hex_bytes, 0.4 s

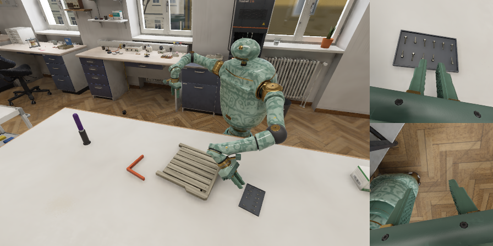R -78 671 1335, 0 100 0, -62 0 78, 58. L 279 756 532, 61 64 -47, -61 0 -80, 17. Base. Camera 823, 0 58 81, 100 0 0

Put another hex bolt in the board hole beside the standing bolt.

8008008008008008007A181784D9FF7EC950818D83800800800
